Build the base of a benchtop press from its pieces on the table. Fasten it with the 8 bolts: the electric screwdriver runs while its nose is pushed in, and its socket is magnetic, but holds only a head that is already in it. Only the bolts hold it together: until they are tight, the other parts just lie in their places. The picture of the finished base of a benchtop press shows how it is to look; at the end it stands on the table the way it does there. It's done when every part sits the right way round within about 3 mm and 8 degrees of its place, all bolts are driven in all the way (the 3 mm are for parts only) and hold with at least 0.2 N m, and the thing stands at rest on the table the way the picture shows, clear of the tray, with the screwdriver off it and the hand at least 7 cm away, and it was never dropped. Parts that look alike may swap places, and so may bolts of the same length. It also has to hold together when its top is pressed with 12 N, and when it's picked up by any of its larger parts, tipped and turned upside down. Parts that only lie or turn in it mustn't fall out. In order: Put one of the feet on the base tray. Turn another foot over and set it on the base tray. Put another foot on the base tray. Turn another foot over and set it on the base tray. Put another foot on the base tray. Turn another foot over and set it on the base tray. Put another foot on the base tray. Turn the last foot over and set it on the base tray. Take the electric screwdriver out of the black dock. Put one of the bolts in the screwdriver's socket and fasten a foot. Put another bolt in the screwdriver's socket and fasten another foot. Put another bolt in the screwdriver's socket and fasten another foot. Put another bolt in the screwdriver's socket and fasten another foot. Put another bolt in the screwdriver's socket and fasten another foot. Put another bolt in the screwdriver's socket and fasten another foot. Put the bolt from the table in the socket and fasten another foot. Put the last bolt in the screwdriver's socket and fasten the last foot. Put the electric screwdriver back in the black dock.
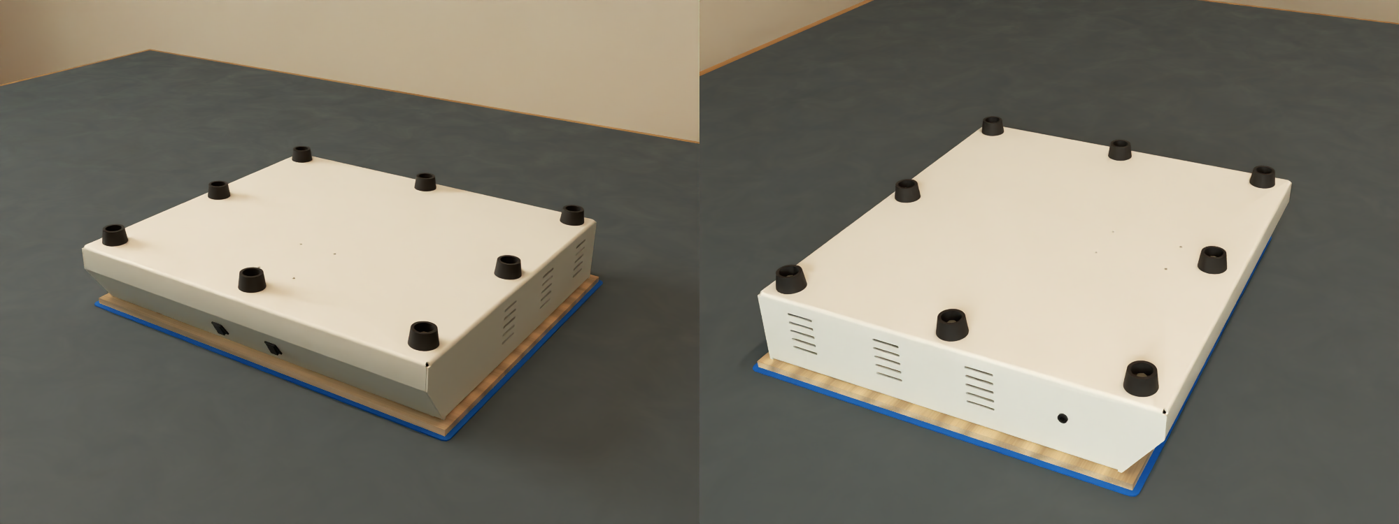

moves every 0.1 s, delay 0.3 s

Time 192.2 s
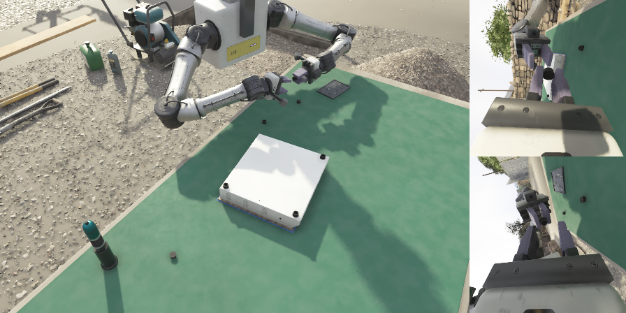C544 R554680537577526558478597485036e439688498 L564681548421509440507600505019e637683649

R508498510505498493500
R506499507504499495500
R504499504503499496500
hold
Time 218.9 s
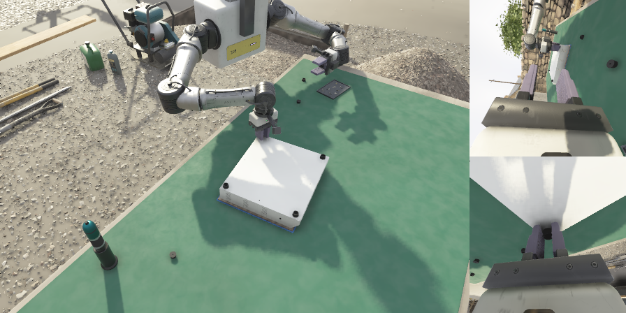C544 R526703480500600500416500445016e445664491 L587679566423499436499600500037e633692676

R500493500
R500486500
R502482505499498500500
R503482512499497500506
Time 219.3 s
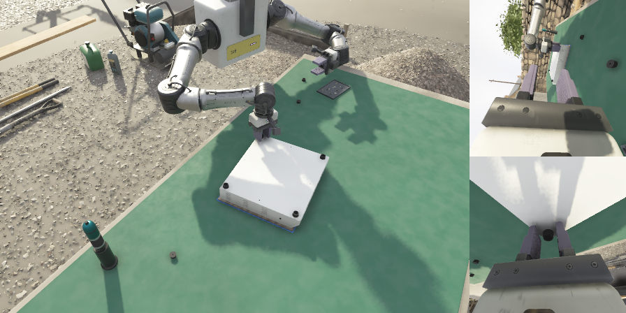C544 R526704480500600500416500445030e445665491 L587679566423499436499600500037e633692676

R505493525500495500500e503495499
R507507537501493500500
R508516543501492500500
R508518544500491500500
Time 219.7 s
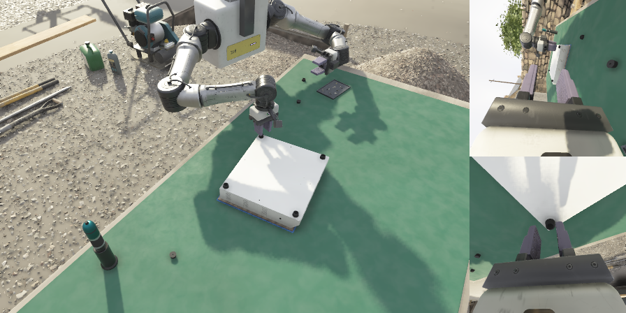C544 R527697483500600499418499443030e446662491 L587679566423499436499600500037e633692676

R508519542500491500500
R509517540500492500500
R507515535500493500500
R505512530501494500500
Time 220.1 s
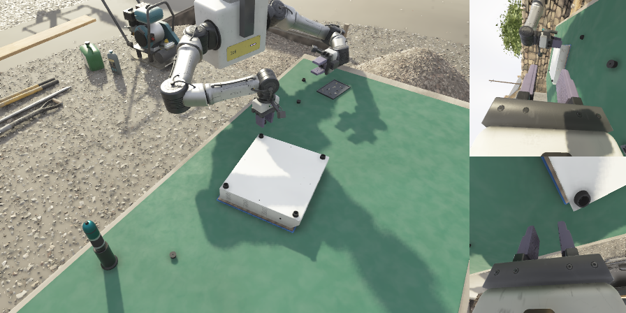C544 R530702501500600499425499434036e449664491 L587679566423499436499600500037e633693676

R503509523501495500500
R503506516500496500500
R502503509
R500501503
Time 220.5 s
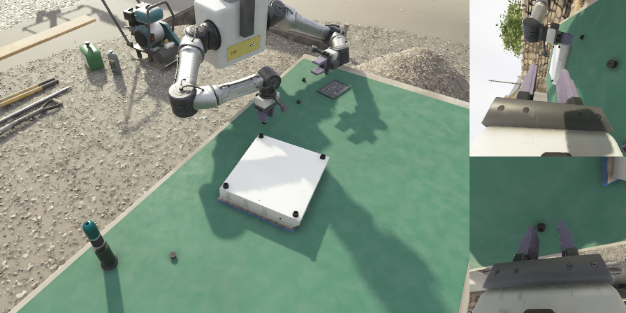C544 R533709516500600499433499426036e455669491 L587679566423499436499600500037e633693676

hold
hold
hold
hold
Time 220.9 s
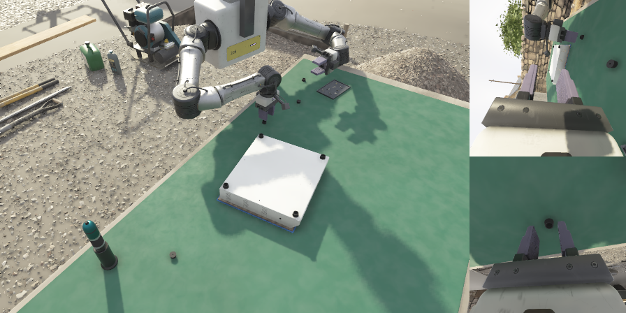C544 R533710521500600499435499424036e457670491 L587679566423499436499600500037e633693676

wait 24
R500502500
R500507500
R500512500
R500516500e499504501
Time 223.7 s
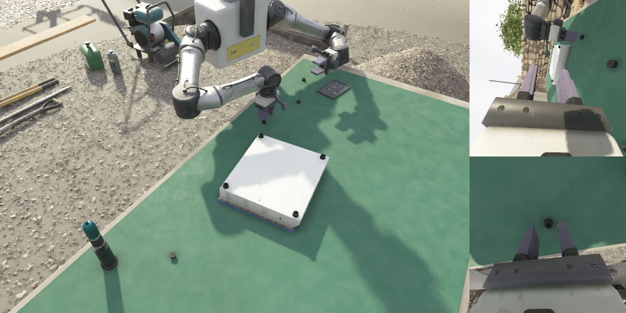C544 R533710521500600499435499424036e457670491 L587679566423499436499600500037e633693676

R500516500
R500512499
R500509499
R500504500
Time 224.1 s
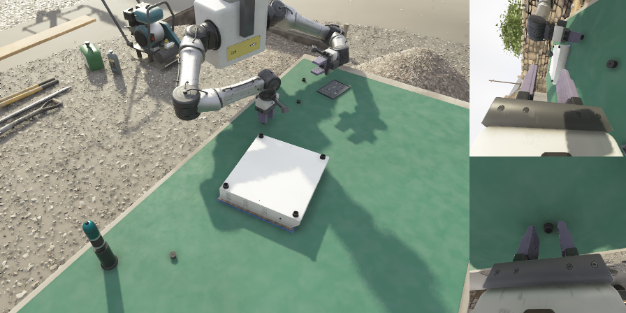C544 R533715521500600499435499424036e457672491 L587679566423499436499600500037e633692676

hold
hold
R500500500500500500464
hold
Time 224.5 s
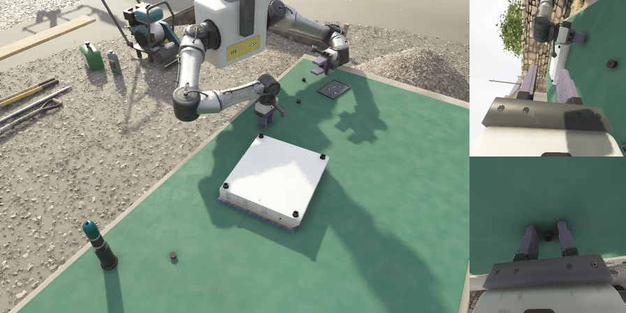C544 R533719521500600499435499424036e456673492 L587679566423499436499600500037e633692676

hold
hold
hold
hold
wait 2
